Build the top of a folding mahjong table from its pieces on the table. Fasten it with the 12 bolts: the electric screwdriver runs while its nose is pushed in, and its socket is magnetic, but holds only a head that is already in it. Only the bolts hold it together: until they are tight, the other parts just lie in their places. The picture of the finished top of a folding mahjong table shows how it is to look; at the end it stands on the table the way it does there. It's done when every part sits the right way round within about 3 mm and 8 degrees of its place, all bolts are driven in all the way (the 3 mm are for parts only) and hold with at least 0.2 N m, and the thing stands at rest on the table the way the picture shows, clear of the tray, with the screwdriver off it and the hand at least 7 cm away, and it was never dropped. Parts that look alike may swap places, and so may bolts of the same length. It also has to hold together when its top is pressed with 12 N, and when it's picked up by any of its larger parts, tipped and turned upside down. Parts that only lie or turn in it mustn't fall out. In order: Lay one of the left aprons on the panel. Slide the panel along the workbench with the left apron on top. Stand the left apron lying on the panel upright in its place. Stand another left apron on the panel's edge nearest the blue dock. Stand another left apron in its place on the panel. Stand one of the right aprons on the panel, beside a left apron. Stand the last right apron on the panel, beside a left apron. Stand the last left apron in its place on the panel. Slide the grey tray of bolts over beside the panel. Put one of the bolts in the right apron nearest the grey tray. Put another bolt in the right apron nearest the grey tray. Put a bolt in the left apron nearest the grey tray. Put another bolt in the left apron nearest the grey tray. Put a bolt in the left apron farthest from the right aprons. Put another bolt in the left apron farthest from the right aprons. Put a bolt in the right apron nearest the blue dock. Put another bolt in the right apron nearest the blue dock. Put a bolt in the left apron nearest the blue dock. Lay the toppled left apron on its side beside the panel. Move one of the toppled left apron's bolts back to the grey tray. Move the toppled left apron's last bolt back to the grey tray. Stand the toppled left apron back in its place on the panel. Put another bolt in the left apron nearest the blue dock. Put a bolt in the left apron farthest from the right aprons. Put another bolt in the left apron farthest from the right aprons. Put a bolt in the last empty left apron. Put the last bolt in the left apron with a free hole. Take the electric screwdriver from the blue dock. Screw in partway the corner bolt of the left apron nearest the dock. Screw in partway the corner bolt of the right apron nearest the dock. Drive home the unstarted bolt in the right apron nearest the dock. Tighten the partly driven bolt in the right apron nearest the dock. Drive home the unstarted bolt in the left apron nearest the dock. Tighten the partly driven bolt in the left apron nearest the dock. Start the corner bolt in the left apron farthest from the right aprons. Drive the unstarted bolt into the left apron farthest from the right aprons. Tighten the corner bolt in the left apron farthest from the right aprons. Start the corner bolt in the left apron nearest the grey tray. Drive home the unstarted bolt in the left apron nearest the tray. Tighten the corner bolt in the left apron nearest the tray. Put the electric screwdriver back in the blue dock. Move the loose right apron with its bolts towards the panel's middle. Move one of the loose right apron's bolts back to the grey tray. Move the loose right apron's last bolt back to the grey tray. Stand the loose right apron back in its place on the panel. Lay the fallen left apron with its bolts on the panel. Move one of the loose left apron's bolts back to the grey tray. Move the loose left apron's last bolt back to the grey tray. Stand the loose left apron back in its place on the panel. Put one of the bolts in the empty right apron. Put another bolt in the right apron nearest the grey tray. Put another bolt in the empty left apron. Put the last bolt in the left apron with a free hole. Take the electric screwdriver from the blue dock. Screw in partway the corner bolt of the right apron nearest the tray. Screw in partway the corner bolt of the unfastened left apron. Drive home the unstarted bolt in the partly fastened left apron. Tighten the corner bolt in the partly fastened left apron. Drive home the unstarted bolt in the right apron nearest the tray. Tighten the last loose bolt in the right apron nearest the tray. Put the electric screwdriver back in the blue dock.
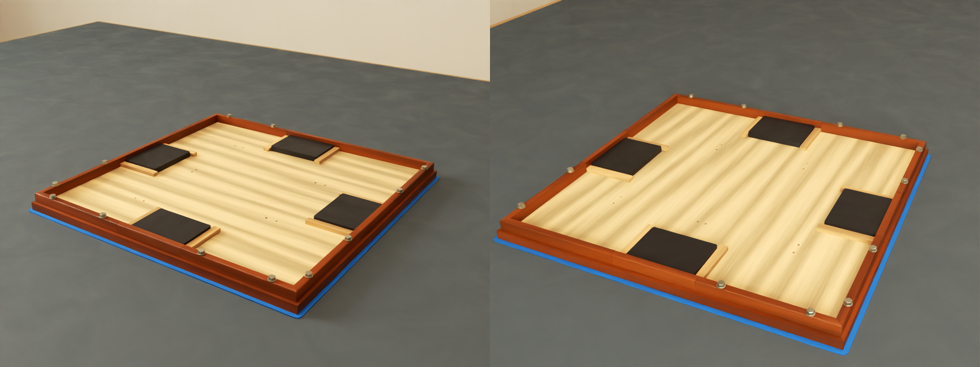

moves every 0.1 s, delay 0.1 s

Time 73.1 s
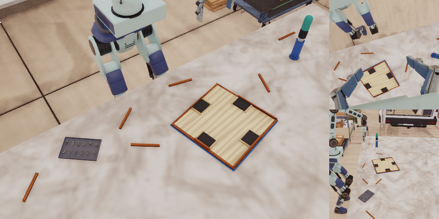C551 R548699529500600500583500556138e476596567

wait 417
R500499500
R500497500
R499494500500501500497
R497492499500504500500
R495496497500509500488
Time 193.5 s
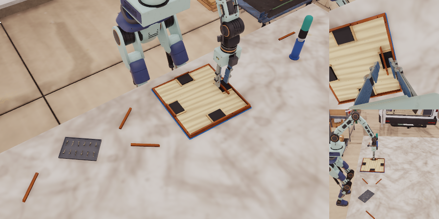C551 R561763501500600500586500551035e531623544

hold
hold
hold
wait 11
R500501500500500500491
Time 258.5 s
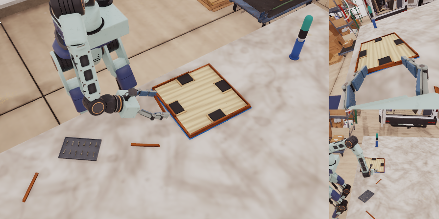C551 R496757464580545539544500410113e428642466

R538511521504495493500
R528510516503496495500
R518507510501498496500
R509504505500499498500
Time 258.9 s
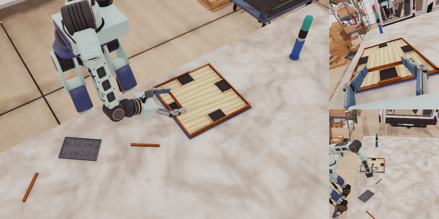C551 R511762472580535548551500414113e435653462

R503501502
hold
hold
hold
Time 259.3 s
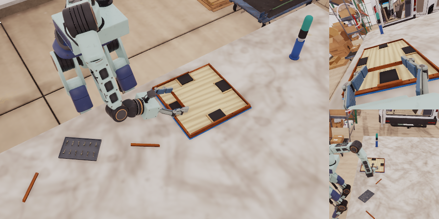C551 R512762473581534548551499414113e436655462

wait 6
R500501500
R500503500e504503500
R501506500
R501510499
R501512499
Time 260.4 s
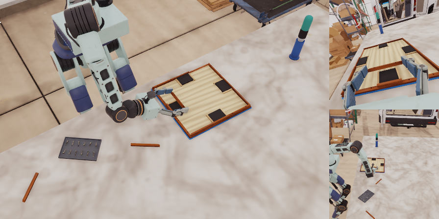C551 R512764473581534548551500414113e437658462

R501512499
R501509499
R500506500
R500503500
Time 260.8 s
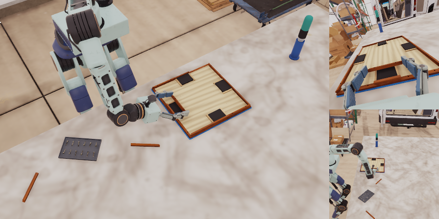C551 R513768472581534548551500414113e437661461

hold
hold
hold
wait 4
R500500500500500500514
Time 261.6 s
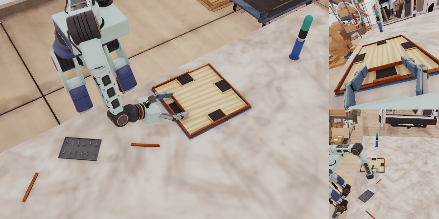C551 R513769472581534548551499414113e437662460

R500500500500500500509
hold
hold
R500499500
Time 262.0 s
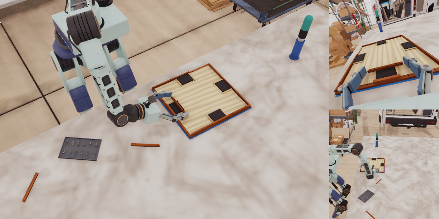C551 R513769472581534548551500414122e437662460

R500496500
R501492500500499500500
R502487501499498502503
R503484503497494505491
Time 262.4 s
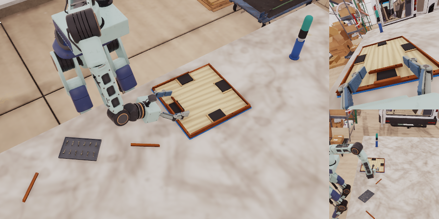C551 R513766472580535549552499415122e437660461

R506483506495487508500
R510485508491480511476
R512489509487475514500
R511492509484473515488
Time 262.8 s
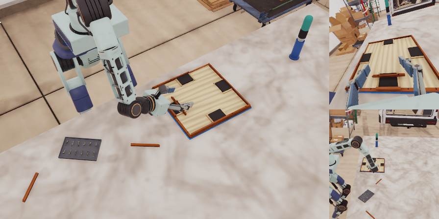C551 R516760475562550560570499428100e446649468

R509494507482472513500
R506496505480471511485
R504498503479471510500
R502499501478472507486
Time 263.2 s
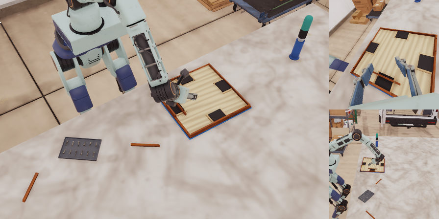C551 R519757478520579559595500469076e466640485

R500500499478471504500
R496501497478471502486
R494502495477472500500
R492503494477472498488
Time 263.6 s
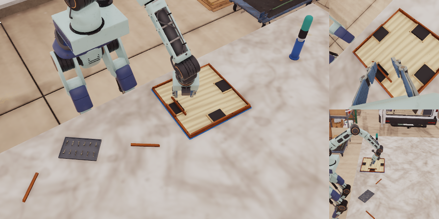C551 R518758477499593536600499506051e473635496

R491506493479472496500
R491509492482476495494
R491512493486481495500
R494512496490487496500
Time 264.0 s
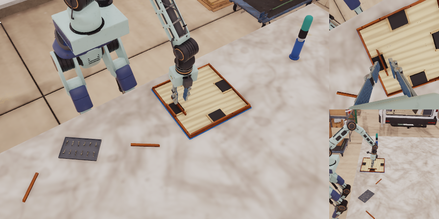C551 R514761473498600504589500546035e473625509

R497509498495494498500
R499505500
hold
R500501500500500500500
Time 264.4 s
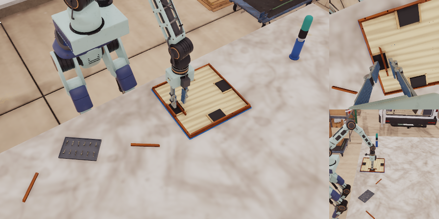C551 R513764473500600500586500551035e473625509

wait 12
R500500500500500500491
R500502500
R500504500500500500481
R500506499
R499507499500500500478
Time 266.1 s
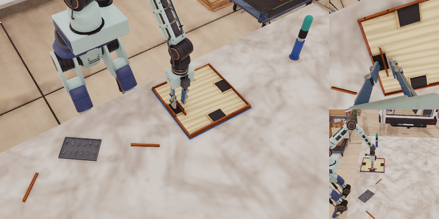C551 R513765473500600500586500551035e473625509

R499506500
R500503500
R500501500
hold
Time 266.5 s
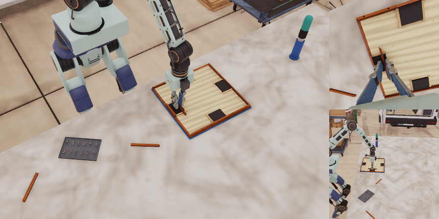C551 R513767473500600500586500551013e474627508

hold
hold
R500500500500500500487
hold
hold
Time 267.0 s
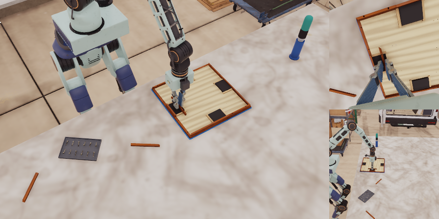C551 R513767473500600500586500551005e474627508

hold
hold
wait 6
R500498500
R500496500
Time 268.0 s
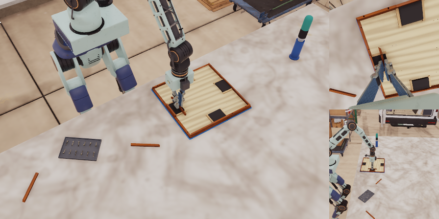C551 R513767473500600500586500551005e474626508

R499491501
R497487503
R490486508
R483486513
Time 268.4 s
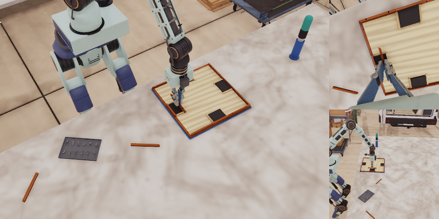C551 R511762474500600500586500551005e471622510

R474490518
R468495523
R468501524
R471506522
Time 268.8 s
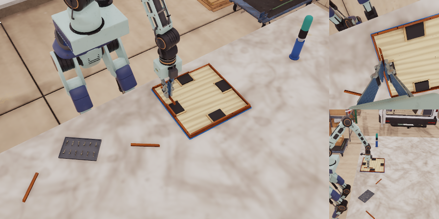C551 R499760483500600499586500551005e464615515

R478511516
R486512510
R493510505
R497507501
